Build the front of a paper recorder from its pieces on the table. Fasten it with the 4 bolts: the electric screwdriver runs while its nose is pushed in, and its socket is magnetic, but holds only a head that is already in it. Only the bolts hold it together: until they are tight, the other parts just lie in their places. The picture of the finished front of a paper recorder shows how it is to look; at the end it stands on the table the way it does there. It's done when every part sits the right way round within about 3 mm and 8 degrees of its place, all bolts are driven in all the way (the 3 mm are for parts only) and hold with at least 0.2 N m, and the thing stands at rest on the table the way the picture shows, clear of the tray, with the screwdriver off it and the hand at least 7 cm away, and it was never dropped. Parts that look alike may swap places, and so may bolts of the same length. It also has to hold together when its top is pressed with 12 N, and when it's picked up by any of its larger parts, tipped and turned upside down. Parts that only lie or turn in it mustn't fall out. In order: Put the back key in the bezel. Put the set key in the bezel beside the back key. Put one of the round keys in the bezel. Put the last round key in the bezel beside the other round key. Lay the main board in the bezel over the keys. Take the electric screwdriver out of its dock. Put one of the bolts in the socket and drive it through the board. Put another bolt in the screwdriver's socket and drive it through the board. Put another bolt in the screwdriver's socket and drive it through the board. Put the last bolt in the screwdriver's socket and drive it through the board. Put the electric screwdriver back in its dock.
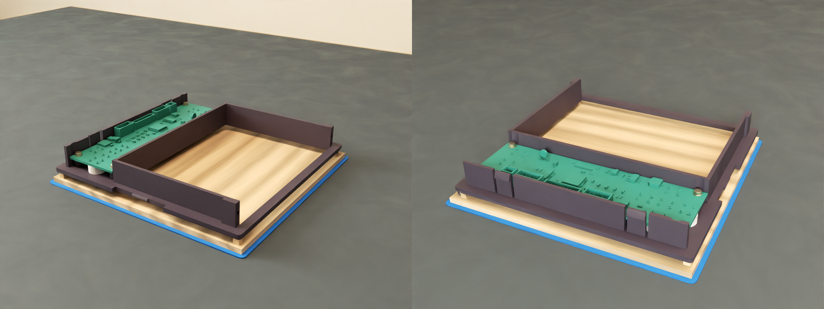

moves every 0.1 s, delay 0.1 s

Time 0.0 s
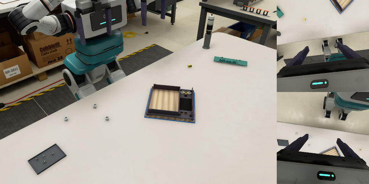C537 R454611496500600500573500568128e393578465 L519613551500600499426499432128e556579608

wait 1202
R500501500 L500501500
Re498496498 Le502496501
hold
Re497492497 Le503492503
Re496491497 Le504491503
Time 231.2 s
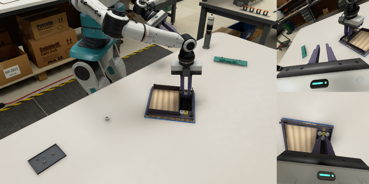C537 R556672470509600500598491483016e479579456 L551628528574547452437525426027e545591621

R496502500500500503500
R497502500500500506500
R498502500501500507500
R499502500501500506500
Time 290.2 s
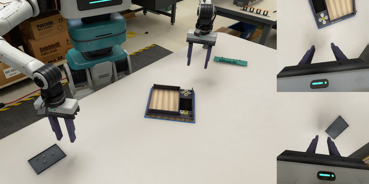C537 R434660391500600499401500515040e372577432 L573651504499600499407500536072e578573578

R473516500500485500500 L536501534
R474518500500494500500 L537502533500500500508
R479516500 L538502533500500500500
R486511500 L536501533500499499509
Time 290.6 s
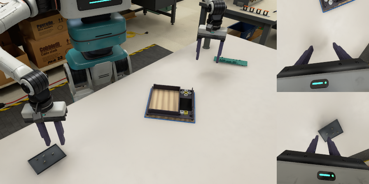C537 R422666391500600499400500492040e364579435 L589652518499600499406500535089e574571591

R493506501 L536502533
L537503534500500500508
L537503535e495502509
Re501497499 L536503534501500499506
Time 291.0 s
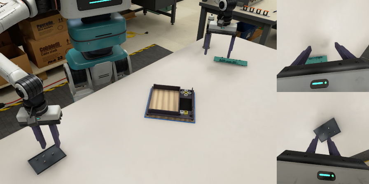C537 R418669392501600499400500492040e362580436 L606653533499600499406500535106e570569598

L535505533501499499500
L534508531
R500501500 L530514527
L524518522
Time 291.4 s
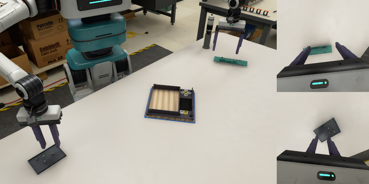C537 R418669391500600499400500492040e362579436 L621655547499600499406500534112e570569599

L517516517
L512511512
L507506507
hold
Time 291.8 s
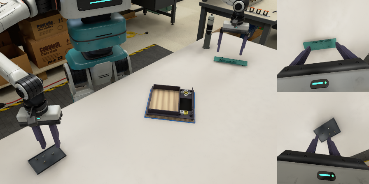C537 R419669391500600499400500492040e362579436 L629662555500600499406500534112e571570596

hold
hold
hold
hold
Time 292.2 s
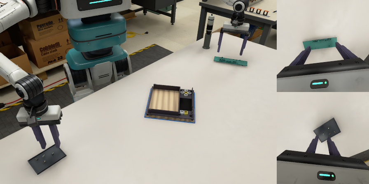C537 R419669391500600499400500492040e362579436 L630662556500600499406500534112e571570596

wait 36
L500501500500500500492
L500506498
L499515496
L499521495500501500500
L500522495
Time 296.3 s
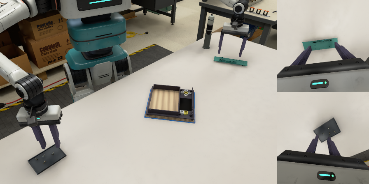C537 R419669391500600499400500492040e362579436 L630665555500600499406500534104e572571595

L501518497
L500513499
L500508501
L500503500
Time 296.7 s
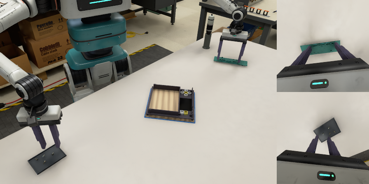C537 R419669391500600499400500492040e362579436 L630673554500600499406500535104e574573591

hold
hold
hold
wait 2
L500500500499500500478
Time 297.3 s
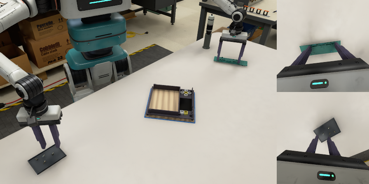C537 R419669391500600499400500492040e362579436 L630674554500600499406501535104e574573591

hold
hold
hold
hold
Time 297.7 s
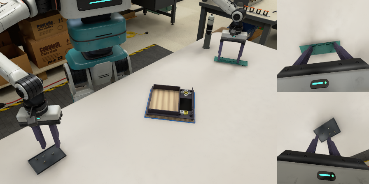C537 R419669391500600499400500492040e362579436 L630674554500600498406501535094e574573591

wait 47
L500498500
L500489500
L499479499
R500500500 L498471498501499500500
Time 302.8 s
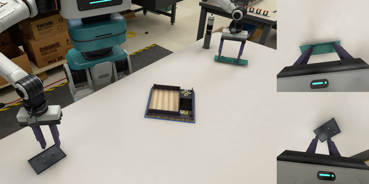C537 R419669391500600499400500492040e362579436 L630671553500600498406501535094e573572592

L496470493500496500500
L489476481500490500500
L481484470500484501500
L476491462500479500500
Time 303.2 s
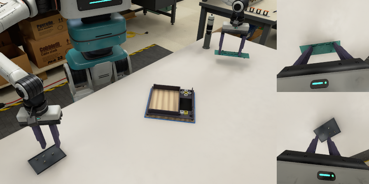C537 R419669391500600499400500492040e362579436 L626659548501600499403501524094e572570596

L475496458500477500500
L474497456500477500500
L473497456499477501500
L474497456499476500500
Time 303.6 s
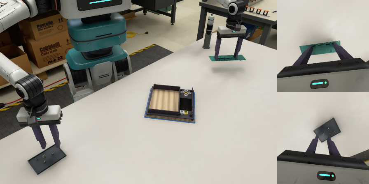C537 R419669391500600499400500492040e362579436 L615657529501600499400501491094e574571591

L475498457500476500500
L475497457500477500500
L474496457499477500500e508503473
L474497458499477500500
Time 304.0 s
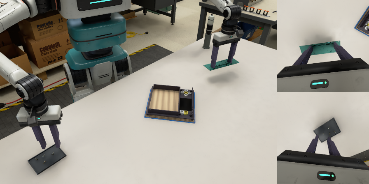C537 R419669391500600499400500492040e362579436 L604656510502600499410501456094e577574582

L474497458499477500500
L474497458499477501500
L474496458499477500500
L474496458499476500500e502502462
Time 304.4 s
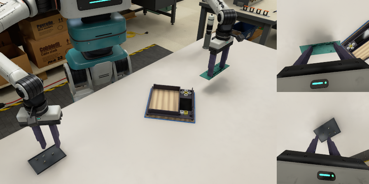C537 R419669391500600499400500492040e362579436 L592654492501600499431500428094e579576568

L474496458500476500500
L474496457500477500500
L474497457499478500500
L475499458499479500500
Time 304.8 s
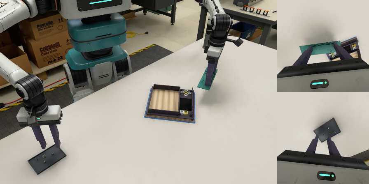C537 R419669391500600499400500492040e362580436 L581653473502600500460501408094e579578550

L476502460499482499500
L479507465499489499500
L483511471499495500500
L487510478
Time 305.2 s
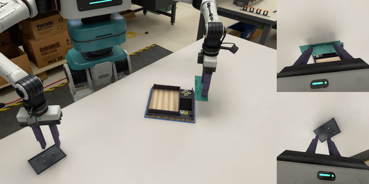C537 R419669391500600499400500492040e362580436 L571655457502600500481500402094e575580533

L492508485
L497504493
hold
hold
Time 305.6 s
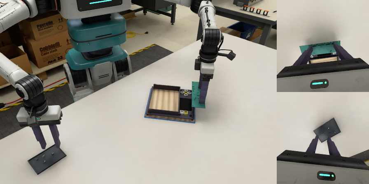C537 R419669391500600499400500492040e362580436 L568657451502600499482500402094e572582527

L500500500
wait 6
L500500500501499500500
hold
L500500500500500500500
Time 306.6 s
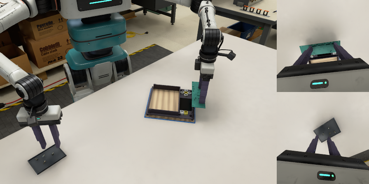C537 R419669391500600499400500492040e362580436 L568658451502600500482500402094e571582526

hold
hold
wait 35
L499500500
L491503502500500502500e500498500
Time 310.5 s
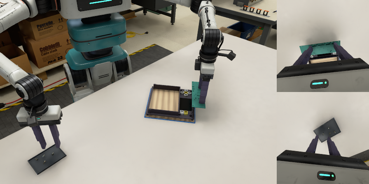C537 R419669391500600499400500492040e362580436 L568658451502600500482500402094e571582526

L482508504501500504500
L477511504501500505500
L476511503501500506500
L481509502501500505500
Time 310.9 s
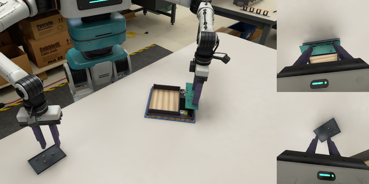C537 R419669391500600499400500492040e362579436 L560661453496600501482500402094e571583526

L488509502500500504500
L493509502500500502500
L498507501
L500505500
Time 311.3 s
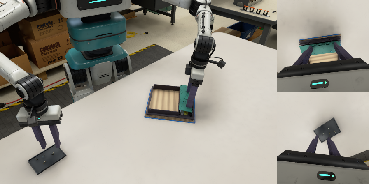C537 R419669391500600499400500492040e362579436 L556665453491600502482500402094e570586526

L501505500
L502503499
L502501499
L501500499500500499500
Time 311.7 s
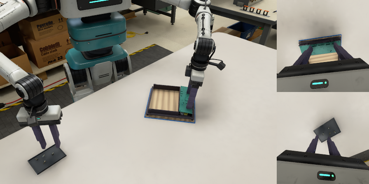C537 R419669391500600499400500492040e362579436 L556667453491600502482500402094e570587526

L501500500500500498500
L502500500499500497500
L502501500499500495500
L501502500499500495500
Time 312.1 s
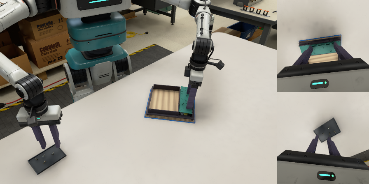C537 R419669391500600499400500492040e362579436 L556667453495600501482500402094e570587526

L501503500499500495500
L500503500499500496500
L500504501
L500504501
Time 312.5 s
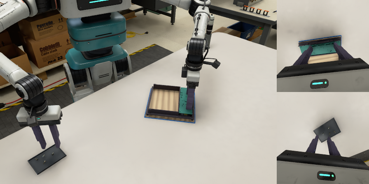C537 R419669391500600499400500492040e362579436 L556668453502600500482500402094e570586526

L499503500
L499503500
L499503500500500500500
hold
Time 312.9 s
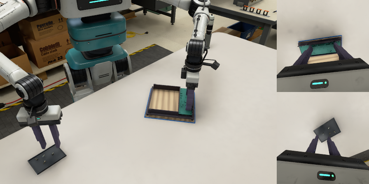C537 R419669391500600499400500492040e362579436 L556669453502600500482500402094e570587526

L500500500
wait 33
L500501500
L500502500
hold
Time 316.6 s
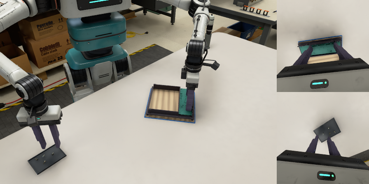C537 R419669391500600499400500492040e362579436 L556669453502600500482501402094e570587526

L500502500500500500514
L500502500499500500508
hold
hold
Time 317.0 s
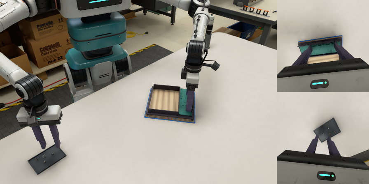C537 R419669391500600499400500492040e362579436 L556670453502600500482501402108e570587526

hold
hold
hold
hold
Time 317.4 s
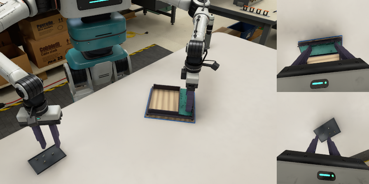C537 R419669391500600499400500492040e362579436 L556670453502600500482501402102e570587526

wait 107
L500499499
L500494500
L499487500
L499478500
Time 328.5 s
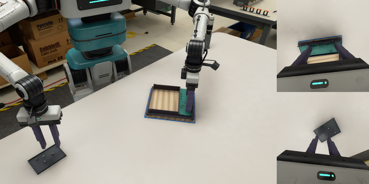C537 R419669391500600499400500492040e362579436 L556669453502600500482500402102e570587526

L500471501500501500500e505485502
L505468511500504500500
L508470523501509500495
L513476534501513500500
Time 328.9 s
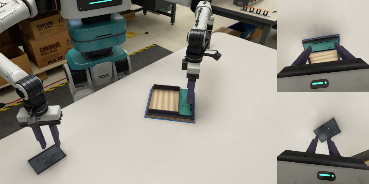C537 R419669391500600500400500492040e362580436 L556657455502600499480500402102e573582529

L516484542501516501500
L516487545501518501500
L516486546501518500493
L517485546501518500500
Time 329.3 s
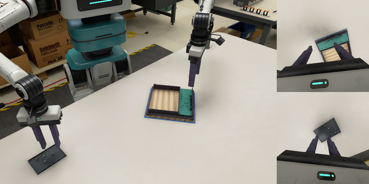C537 R419669391500600499400500492040e362580436 L563649472502600499457500409097e579577546

L517486545501518501500
L516486544501518501500
L515486544501518500493
L516486545501518500500
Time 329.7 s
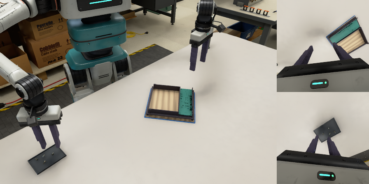C537 R419669391500600500400500492040e362580436 L570642492502600498434500425090e580574568

L517486545501518500500
L517486545501518500500
L516486545501518501494
L515486545501518501500
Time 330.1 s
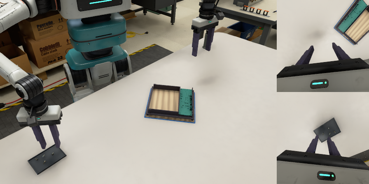C537 R419669391500600500400500492040e362580436 L577636512502600498416500445083e575571588

L515487545501517500500
L516488546501518500500e477499536
L516488547501518500493
L516487547501518500500
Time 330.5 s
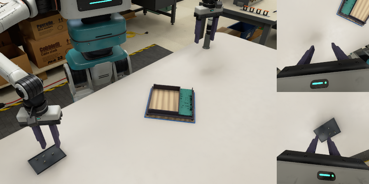C537 R419669391500600499400500492040e362580436 L584630532501600498405500470077e565569606

L517486546501518500500e476501526
L517486546501518500500
L516486545501518500492
L515486545501518500500
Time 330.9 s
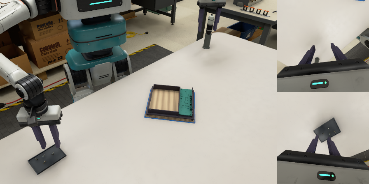C537 R419669391500600499400500492040e362580436 L591624552501600498400500497070e554569618

L515486544501517500500e481490514
L515488542501514500500e482482512
L516491541501511500500
L515494541501508499500
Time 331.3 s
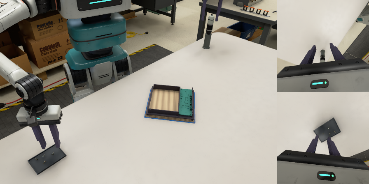C537 R419669391500600499400500492040e362579436 L599617574500600498403500523062e544564625

L515496541500505499500
L514498541
L514500539
L513500536
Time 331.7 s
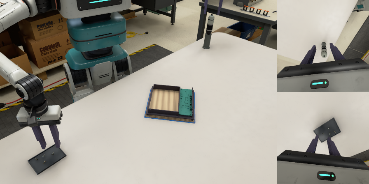C537 R419669391500600499400500492040e362579436 L605616590500600498404501529062e541564628

L511500532
L508500526
L505501518
L503501509
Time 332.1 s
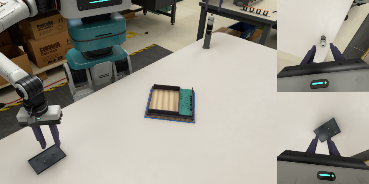C537 R419669391500600499400500492040e362579436 L609616604500600498404501529062e539563628

hold
hold
hold
hold
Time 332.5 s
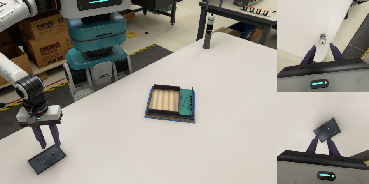C537 R419669391500600499400500492040e362579436 L610616606501600498404501529062e539563628

hold
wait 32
L499505497
L498513494
L499523494
